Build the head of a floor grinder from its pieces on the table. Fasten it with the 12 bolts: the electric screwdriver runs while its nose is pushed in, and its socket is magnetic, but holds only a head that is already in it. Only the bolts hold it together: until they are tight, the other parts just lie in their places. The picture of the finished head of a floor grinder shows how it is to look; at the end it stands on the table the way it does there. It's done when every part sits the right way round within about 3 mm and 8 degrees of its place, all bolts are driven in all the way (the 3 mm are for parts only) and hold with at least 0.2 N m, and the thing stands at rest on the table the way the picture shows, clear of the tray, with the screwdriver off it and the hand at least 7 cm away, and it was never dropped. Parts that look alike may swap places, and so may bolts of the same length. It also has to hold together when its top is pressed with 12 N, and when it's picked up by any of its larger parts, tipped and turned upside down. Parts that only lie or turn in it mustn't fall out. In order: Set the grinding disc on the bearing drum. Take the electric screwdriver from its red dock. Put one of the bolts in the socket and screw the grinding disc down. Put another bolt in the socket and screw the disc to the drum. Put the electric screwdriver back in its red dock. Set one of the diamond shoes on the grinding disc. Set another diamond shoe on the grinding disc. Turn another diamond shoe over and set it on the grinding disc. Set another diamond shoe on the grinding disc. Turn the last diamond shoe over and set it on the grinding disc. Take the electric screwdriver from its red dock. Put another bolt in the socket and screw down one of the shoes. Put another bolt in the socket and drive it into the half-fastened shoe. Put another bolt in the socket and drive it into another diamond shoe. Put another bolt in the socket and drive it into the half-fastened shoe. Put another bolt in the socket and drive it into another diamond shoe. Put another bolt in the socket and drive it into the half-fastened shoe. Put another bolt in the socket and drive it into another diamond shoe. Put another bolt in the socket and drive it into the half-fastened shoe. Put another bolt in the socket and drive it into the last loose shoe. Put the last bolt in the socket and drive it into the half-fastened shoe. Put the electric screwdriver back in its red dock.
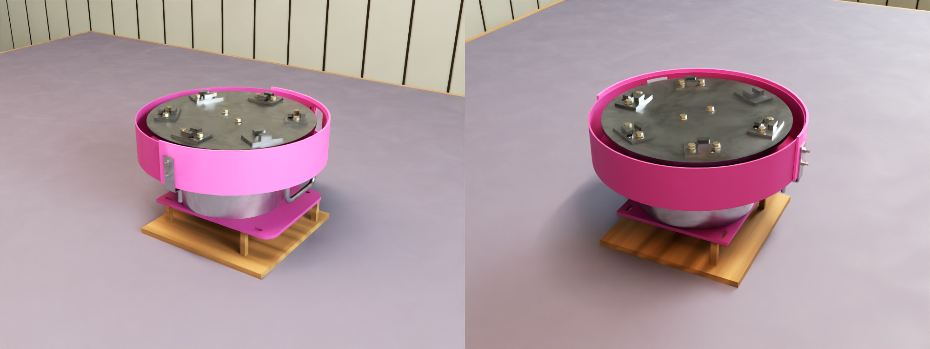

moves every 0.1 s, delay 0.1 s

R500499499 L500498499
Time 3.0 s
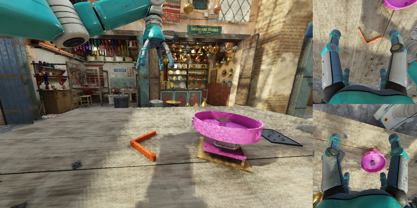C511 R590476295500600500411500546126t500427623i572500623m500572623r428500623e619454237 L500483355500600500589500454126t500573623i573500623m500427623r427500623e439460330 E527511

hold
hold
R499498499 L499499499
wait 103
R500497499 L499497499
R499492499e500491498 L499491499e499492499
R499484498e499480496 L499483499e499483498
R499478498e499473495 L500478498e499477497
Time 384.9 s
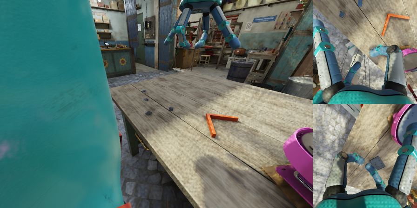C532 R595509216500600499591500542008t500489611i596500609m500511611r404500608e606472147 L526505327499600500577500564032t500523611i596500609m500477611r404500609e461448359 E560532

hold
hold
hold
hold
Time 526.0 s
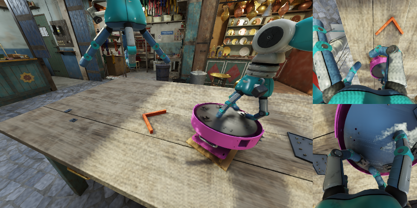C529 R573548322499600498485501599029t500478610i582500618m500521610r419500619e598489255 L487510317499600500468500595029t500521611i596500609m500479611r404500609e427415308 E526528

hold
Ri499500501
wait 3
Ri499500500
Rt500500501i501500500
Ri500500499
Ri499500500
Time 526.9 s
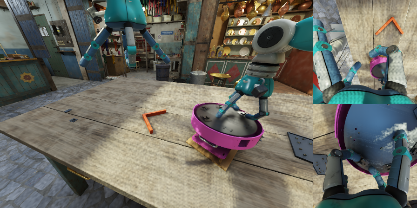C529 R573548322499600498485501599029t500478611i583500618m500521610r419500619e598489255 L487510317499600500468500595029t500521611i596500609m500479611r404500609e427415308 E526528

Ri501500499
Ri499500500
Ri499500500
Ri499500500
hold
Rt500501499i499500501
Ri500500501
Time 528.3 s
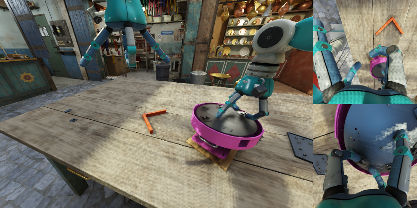C529 R572548322499600498485501599029t500479610i584500617m500521610r419500619e598489255 L487510317499600500468500595029t500521611i596500609m500479611r404500609e427415308 E526528

Ri499500501
hold
hold
hold
hold
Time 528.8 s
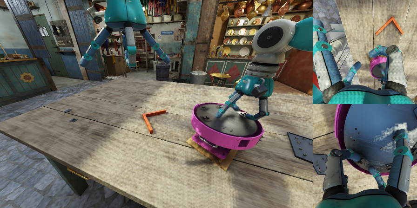C529 R572548322499600498485501599030t500478611i584500618m500521610r419500619e598489255 L487510317499600500468500595029t500521611i596500609m500479611r404500609e427415308 E526528

Rt500501500
hold
hold
hold
Ri499500500
hold
Ri498500501
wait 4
Rt500499500
hold
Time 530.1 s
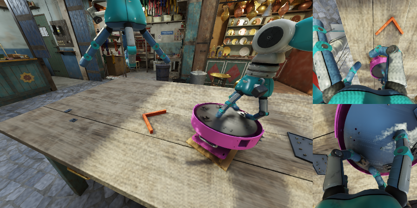C529 R572548322499600498485501599029t500478611i583500618m500521610r419500619e598489255 L487510317499600500468500595029t500521611i596500609m500479611r404500609e427415308 E526528

hold
Ri498500501
hold
hold
Rt500501500
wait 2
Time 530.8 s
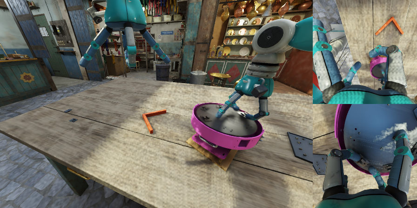C529 R572548322499600498485501599030t500478611i583500618m500521610r419500619e598489255 L487510317499600500468500595029t500521611i596500609m500479611r404500609e427415308 E526528

hold
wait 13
Rt500499500
hold
Ri498500502
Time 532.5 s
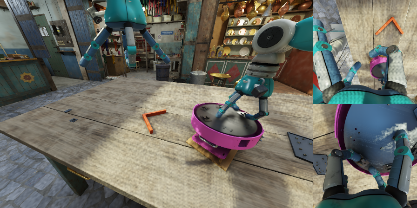C529 R572548322499600498485501599030t500478611i583500618m500521610r419500619e598489255 L487510317499600500468500595029t500521611i596500609m500479611r404500609e427415308 E526528

hold
hold
Rt500501500i499500500
Ri498500501
R500498499i499500501
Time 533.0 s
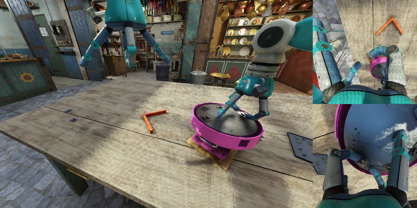C529 R572548322499600498485501599030t500477611i583500619m500521610r419500619e598489255 L487510317499600500468500595029t500521611i596500609m500479611r404500609e427415308 E526528

R500496499i498500501
R499495500500500499500i497500501
R498494505501498497500i498500500
R497494509501496495500t500497500i500500499m500504501r496500498
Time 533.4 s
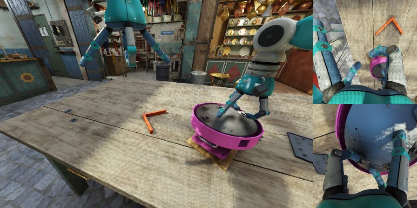C529 R572548322499600498485501599029t500478611i582500619m500521610r419500619e598489255 L487510317499600500468500595029t500521611i596500609m500479611r404500609e427415308 E526528

Rt500496500i506500496r491500494
R499497502500499498500t500495500i510500494m500504501r490500493
Rt500496501i510500494m500503501r490500493
Ri508500494r492500494
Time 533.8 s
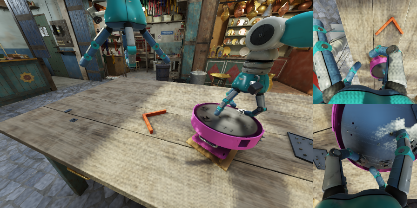C529 R572547325504600499481502598036t500474611i586500616m500524610r413500615e595487257 L487510317499600500468500595029t500521611i596500609m500479611r404500609e427415308 E526528

Ri506500495
Ri505500496
Rr498500498
Rt500501500
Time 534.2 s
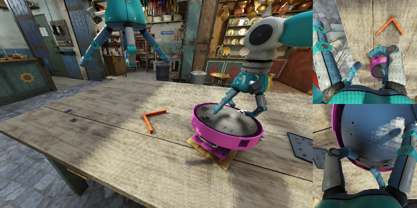C529 R572547325505600499481502598040t500472612i596500609m500525611r405500609e595487258 L487510317499600500468500595029t500521611i596500609m500479611r404500609e427415308 E526528

hold
Rt500502499
hold
hold
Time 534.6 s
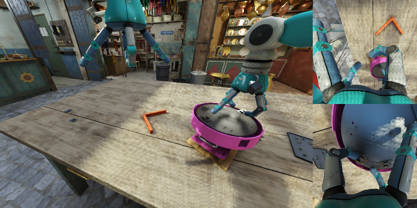C529 R572547325505600499481502598040t500473612i596500608m500525611r404500608e595487258 L487510317499600500468500595029t500521611i596500609m500479611r404500609e427415308 E526528

Rt500501499
hold
hold
Rt500501500
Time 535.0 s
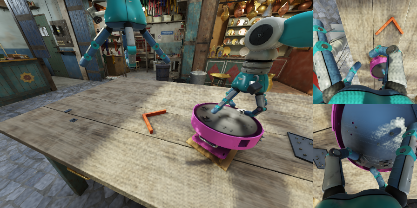C529 R572547325504600499481502598038t500474611i596500608m500525611r404500608e595487258 L487510317499600500468500595029t500521611i596500609m500479611r404500609e427415308 E526528

hold
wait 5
Rt500499500
hold
hold
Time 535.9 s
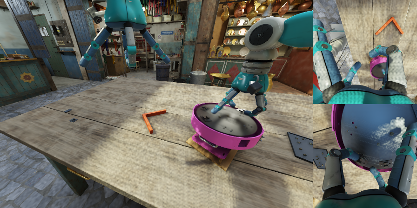C529 R572547325505600499481502598037t500475611i596500608m500525611r404500608e595487258 L487510317499600500468500595029t500521611i596500609m500479611r404500609e427415308 E526528

hold
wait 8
Rt500501500
hold
hold
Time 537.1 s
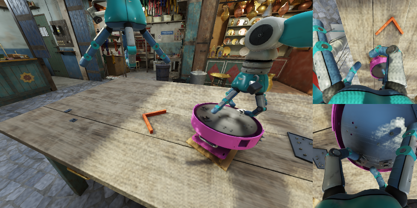C529 R572547325504600499481502598038t500474611i596500608m500525611r404500608e595487258 L487510317499600500468500595029t500521611i596500609m500479611r404500609e427415308 E526528

hold
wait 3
Rt500499500
hold
hold
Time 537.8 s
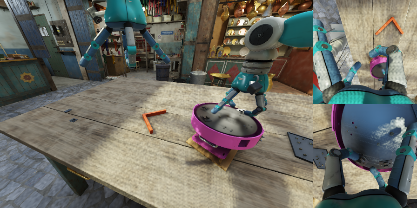C529 R572547325504600499481502598038t500474611i596500608m500525611r404500608e595487258 L487510317499600500468500595029t500521611i596500609m500479611r404500609e427415308 E526528

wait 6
Rt500501500
hold
hold
R500500499501500501500
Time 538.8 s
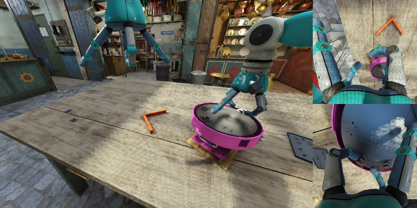C529 R572547325504600499481502598038t500474611i596500608m500525611r404500608e595487258 L487510317499600500468500595029t500521611i596500609m500479611r404500609e427415308 E526528

R499502500502500502500
R499502500
R499501500
R500500500
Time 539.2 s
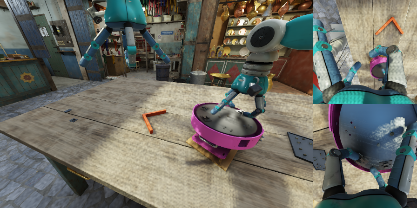C529 R572548325503600501481500598038t500475611i596500608m500525611r404500608e595488257 L487510317499600500468500595029t500521611i596500609m500479611r404500609e427415308 E526528

R500500499
hold
Rt500499500
hold
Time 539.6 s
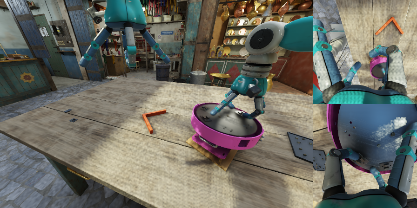C529 R572549325503600501481500598038t500475611i596500608m500525611r404500608e595489257 L487510317499600500468500595029t500521611i596500609m500479611r404500609e427415308 E526528

hold
hold
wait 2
Rt500501500
hold
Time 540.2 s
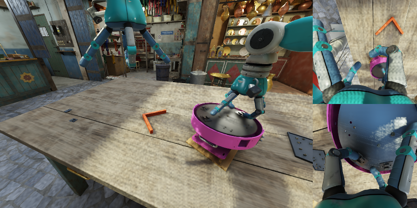C529 R572549325503600501481500598039t500474611i596500608m500525611r404500608e595489257 L487510317499600500468500595029t500521611i596500609m500479611r404500609e427415308 E526528

hold
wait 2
R500499500
hold
R500500500
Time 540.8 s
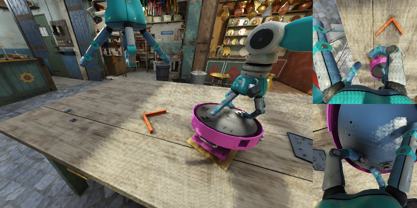C529 R572549325503600501481500598038t500474611i596500608m500525611r404500608e595489257 L487510317499600500468500595029t500521611i596500609m500479611r404500609e427415308 E526528

R500500499
R500500498
hold
R500499499t500499500
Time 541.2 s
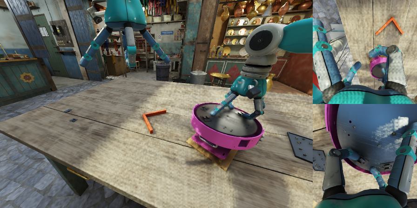C529 R572550325503600501481500598038t500475611i596500608m500525611r404500608e595489257 L487510317499600500468500595029t500521611i596500609m500479611r404500609e427415308 E526528

hold
hold
hold
hold
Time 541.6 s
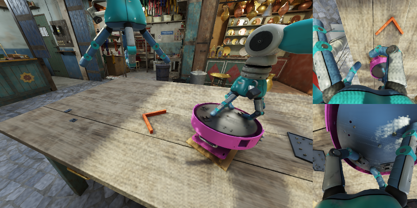C529 R572550325503600501481500598038t500474611i596500608m500525611r404500608e595489257 L487510317499600500468500595029t500521611i596500609m500479611r404500609e427415308 E526528

hold
hold
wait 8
Rt500501500
hold
